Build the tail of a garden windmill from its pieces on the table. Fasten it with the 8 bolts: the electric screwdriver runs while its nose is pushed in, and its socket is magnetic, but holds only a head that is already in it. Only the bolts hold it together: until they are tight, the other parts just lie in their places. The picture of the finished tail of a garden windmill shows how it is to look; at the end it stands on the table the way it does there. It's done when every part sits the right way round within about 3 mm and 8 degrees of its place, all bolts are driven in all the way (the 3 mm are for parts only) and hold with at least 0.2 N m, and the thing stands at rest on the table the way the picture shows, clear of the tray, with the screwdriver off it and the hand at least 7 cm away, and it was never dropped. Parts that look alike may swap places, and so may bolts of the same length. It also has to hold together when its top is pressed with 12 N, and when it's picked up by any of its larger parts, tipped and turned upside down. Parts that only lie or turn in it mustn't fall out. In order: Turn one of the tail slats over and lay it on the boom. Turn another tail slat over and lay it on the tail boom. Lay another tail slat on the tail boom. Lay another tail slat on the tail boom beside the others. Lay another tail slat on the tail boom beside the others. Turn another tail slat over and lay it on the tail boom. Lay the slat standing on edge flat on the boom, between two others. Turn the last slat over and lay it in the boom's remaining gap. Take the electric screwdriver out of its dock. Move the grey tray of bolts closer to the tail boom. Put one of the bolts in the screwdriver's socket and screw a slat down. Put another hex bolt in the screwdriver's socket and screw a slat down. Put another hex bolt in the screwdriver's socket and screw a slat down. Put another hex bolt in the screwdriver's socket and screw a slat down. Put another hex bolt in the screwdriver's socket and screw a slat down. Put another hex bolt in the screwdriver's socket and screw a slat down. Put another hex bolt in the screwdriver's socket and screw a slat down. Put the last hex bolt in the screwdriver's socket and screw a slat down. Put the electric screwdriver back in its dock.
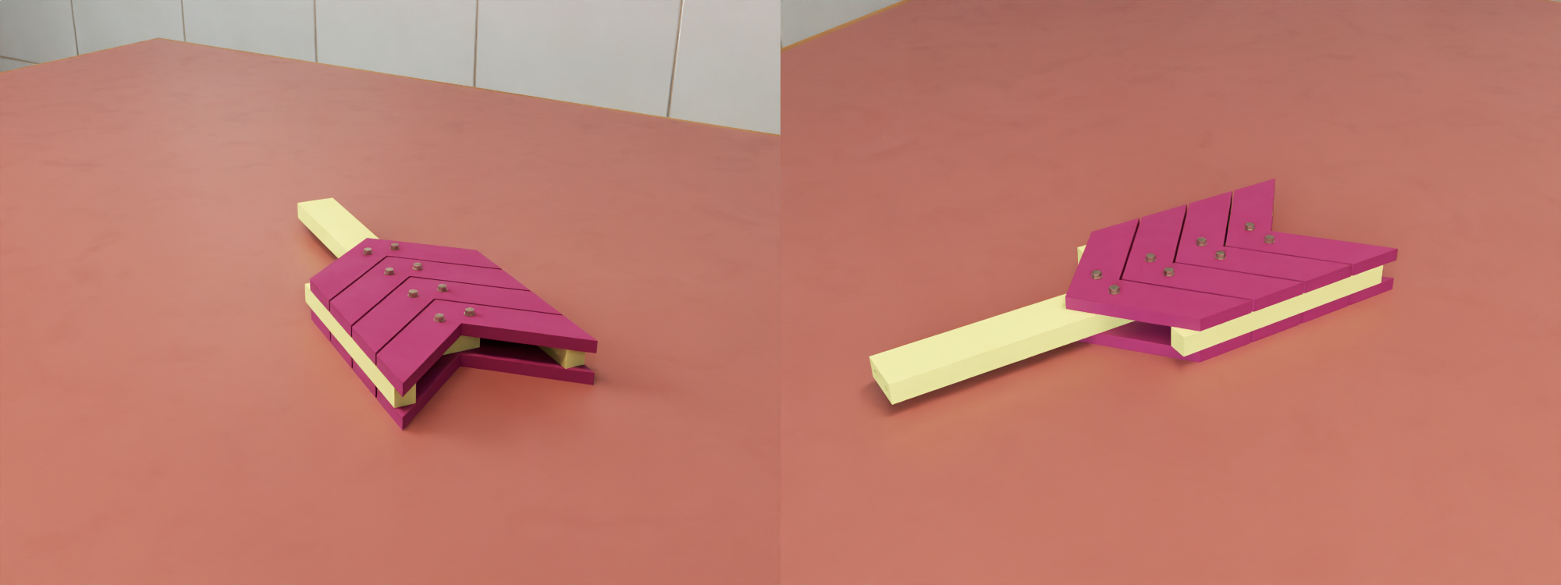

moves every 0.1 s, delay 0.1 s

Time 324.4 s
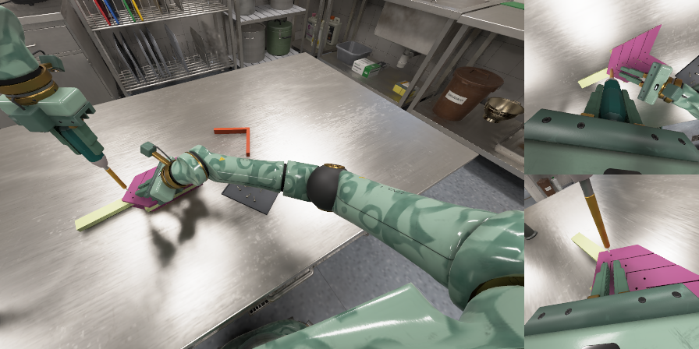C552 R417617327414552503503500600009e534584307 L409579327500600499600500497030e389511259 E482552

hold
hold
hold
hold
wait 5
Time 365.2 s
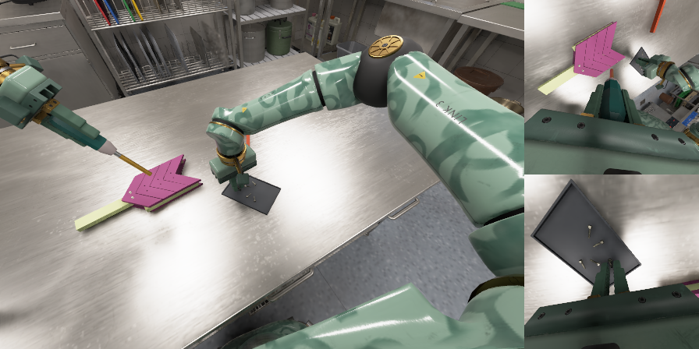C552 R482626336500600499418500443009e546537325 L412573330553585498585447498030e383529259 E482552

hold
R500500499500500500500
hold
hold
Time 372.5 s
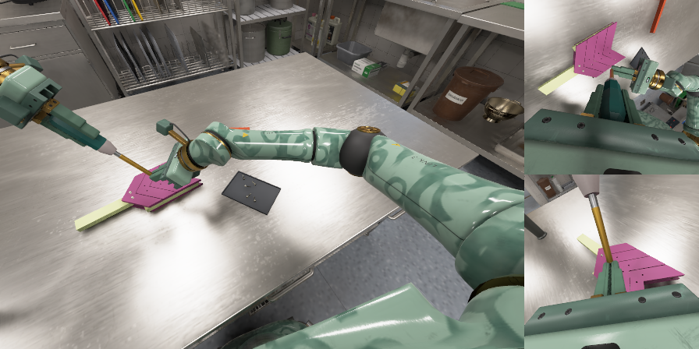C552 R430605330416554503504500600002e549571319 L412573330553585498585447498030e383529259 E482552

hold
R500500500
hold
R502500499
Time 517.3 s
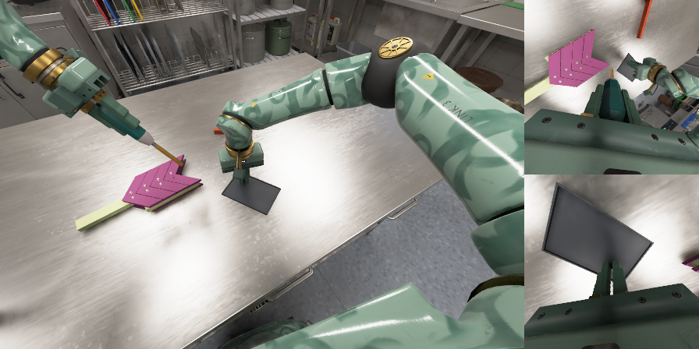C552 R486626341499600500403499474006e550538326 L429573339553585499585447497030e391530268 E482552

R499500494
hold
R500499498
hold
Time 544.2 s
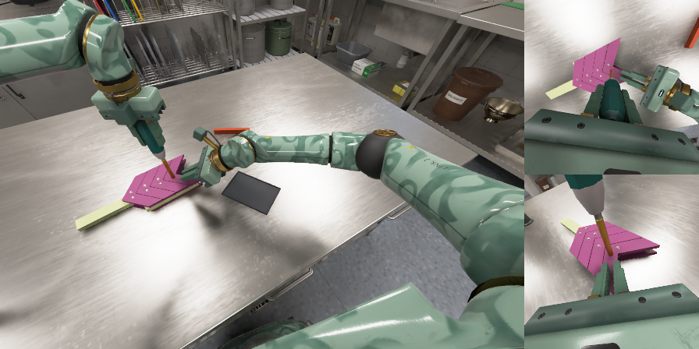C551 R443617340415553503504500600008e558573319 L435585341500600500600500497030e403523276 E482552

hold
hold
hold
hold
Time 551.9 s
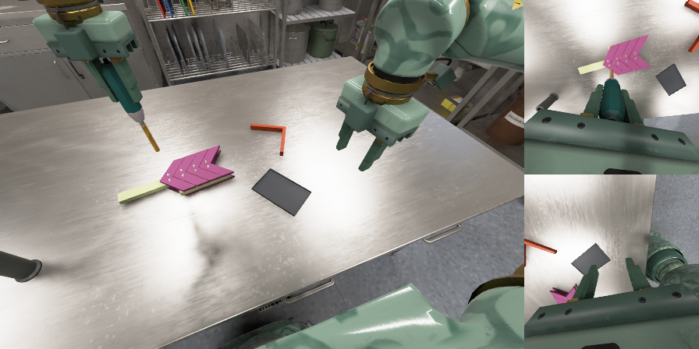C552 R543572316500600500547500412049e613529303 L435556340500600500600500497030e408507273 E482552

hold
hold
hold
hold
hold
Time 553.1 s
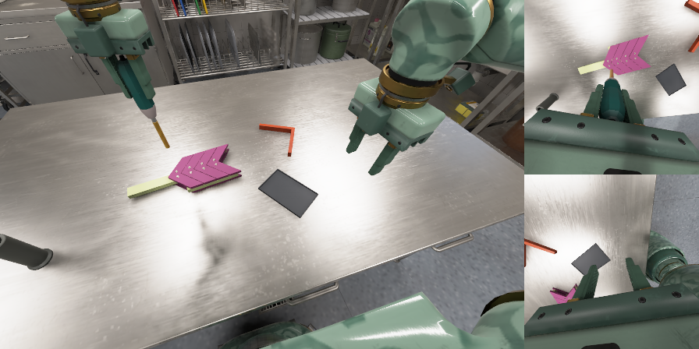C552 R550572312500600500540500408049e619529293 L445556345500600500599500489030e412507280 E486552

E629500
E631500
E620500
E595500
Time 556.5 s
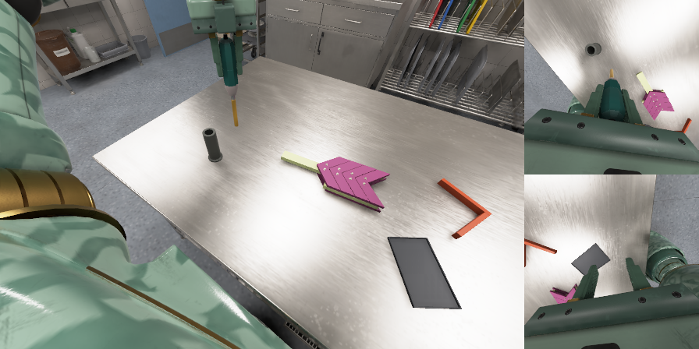C552 R593572246500600500455500411049e623529181 L481554362500600500597500524030e418513333 E536552

L464498507
L467498507
L472499506
L481499503
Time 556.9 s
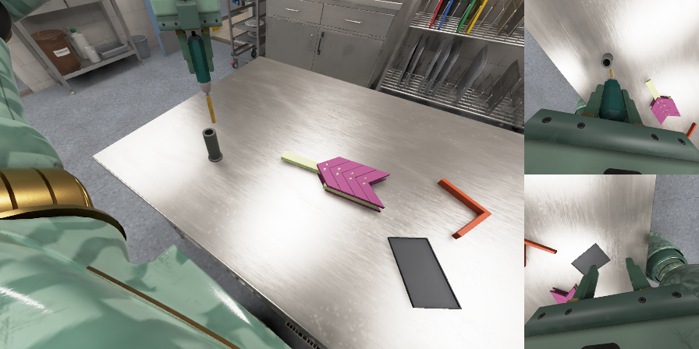C552 R593572246500600500455500411049e623530181 L466554365500600500597500524030e408517328 E536552

L489498501
hold
L499499500
hold
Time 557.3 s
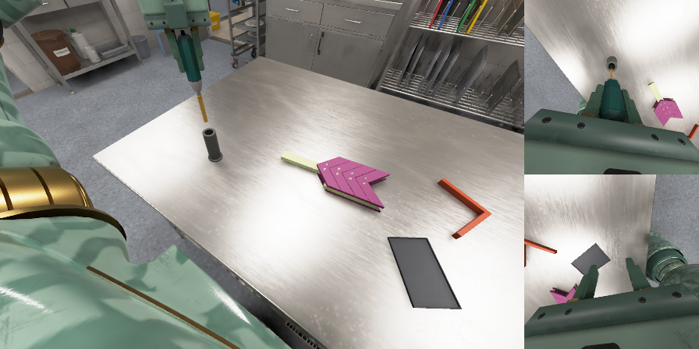C552 R593572246500600500455500411049e623529181 L462554366499600500597501524030e404519327 E536552

hold
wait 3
L499501500
L499504500
L499510501
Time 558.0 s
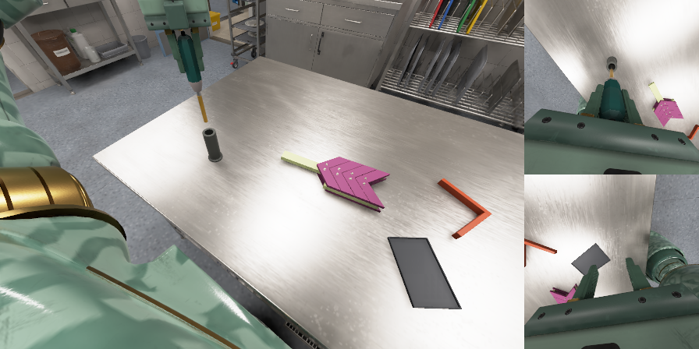C552 R593572246500600500455500411049e623529181 L462554366499600500597501524030e404519327 E536552

L499517501
L500524500
L500530500
L500532499
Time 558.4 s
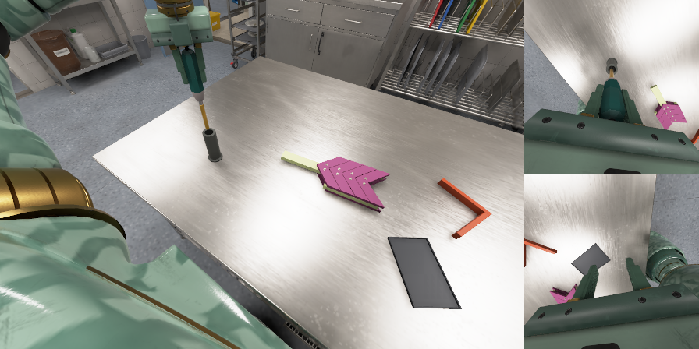C552 R593572246500600500455500411049e623529181 L461562367499600500597501524030e403523327 E536552

L500531499
L500528499
L500526499
L500519499
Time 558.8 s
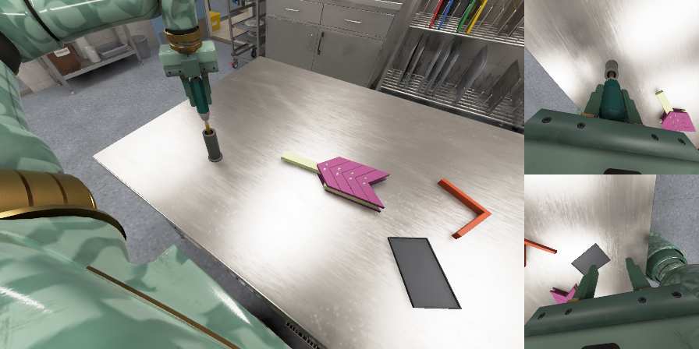C552 R593572246500600500455500411049e623529181 L462577367499600500597501524030e402528327 E536552

L499514499
L499511500
L499510500
L499509500
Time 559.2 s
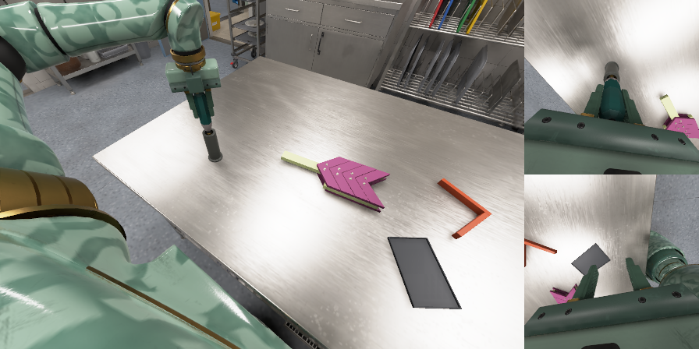C552 R593572246500600500455500411049e623529181 L461585367499600500597501524030e401530327 E536552

L499507500
L500504500
L500502500501500500500
L499501500
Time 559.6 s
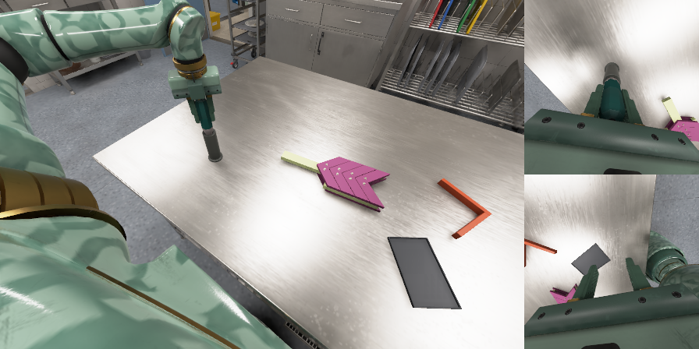C552 R593572246500600500455500411049e623530181 L461588367499600500597501524030e401531327 E536552

hold
hold
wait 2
L499500501500500500530
hold
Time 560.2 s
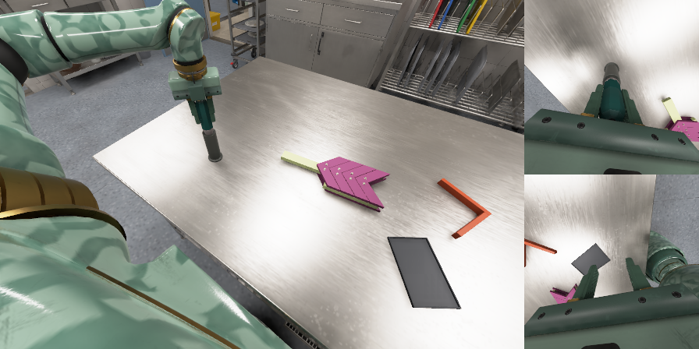C552 R593572246500600500455500411049e623529181 L461589367500600500597500524030e401532327 E536552

hold
L500500499
L500497499
L500492499
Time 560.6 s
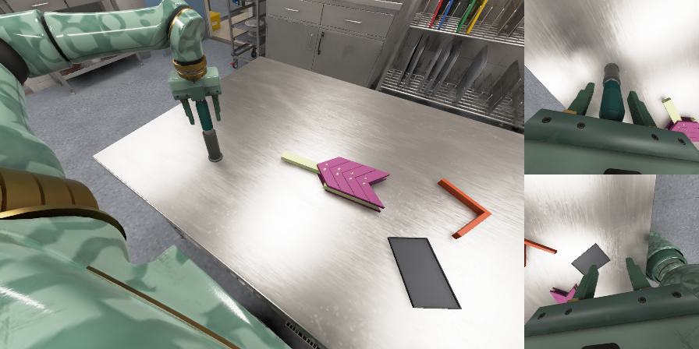C552 R593572246500600500455500411049e623529181 L461589367500600500597500524060e401532327 E536552

L500485499
L499478499
L499470500
L500464500
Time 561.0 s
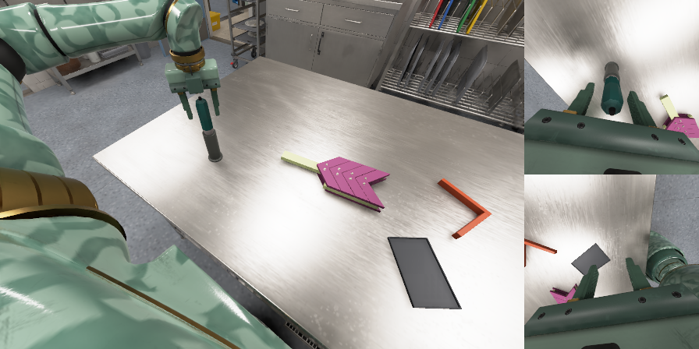C552 R593572246500600500455500411049e623529181 L461583367500600500597500524060e401530327 E536552

L501464499
L501468499
L500476500
L500483500
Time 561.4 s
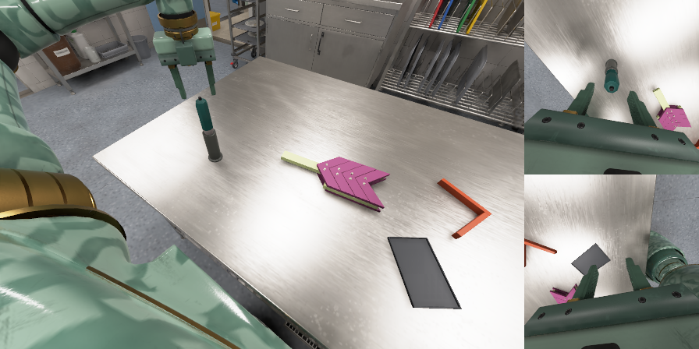C552 R593572246500600500455500411049e623529181 L461568367500600501597500524060e402526327 E536552

L500489500
hold
L499499499
hold
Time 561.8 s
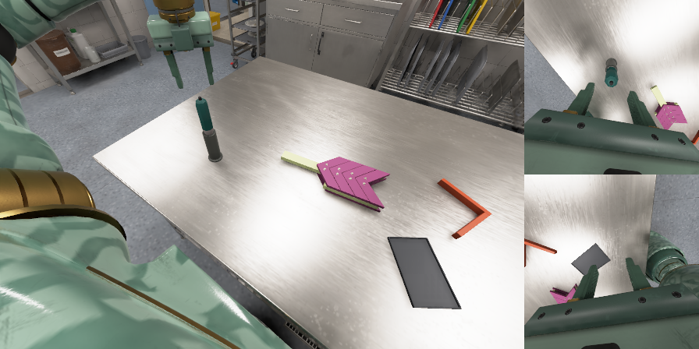C552 R593572246500600500455500411049e623529181 L461563367500600500597500524060e403524327 E536552

hold
hold
hold
hold
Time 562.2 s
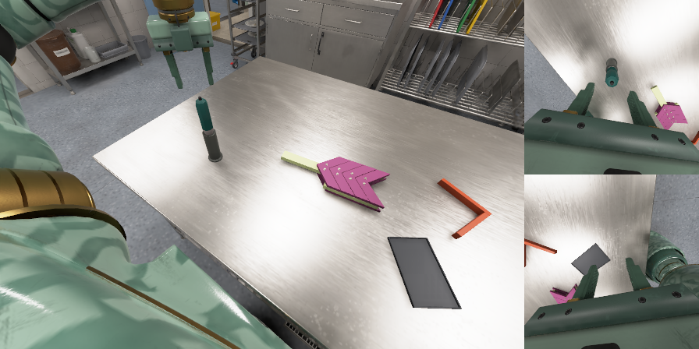C552 R593572246500600500455500411049e623529181 L461563367500600500597500524060e403524327 E536552

hold
hold
hold
hold
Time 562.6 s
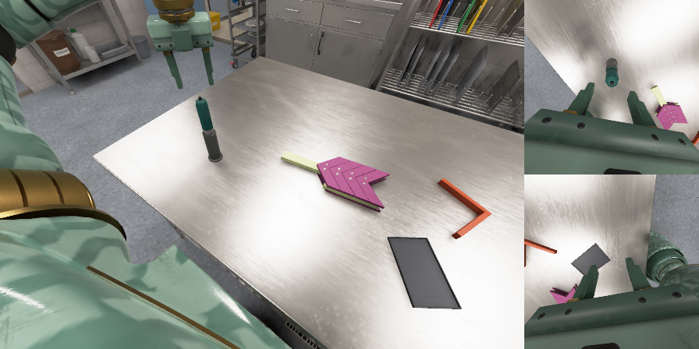C552 R593572246500600500455500411049e623529181 L461563367500600500597500524060e403524327 E536552

done
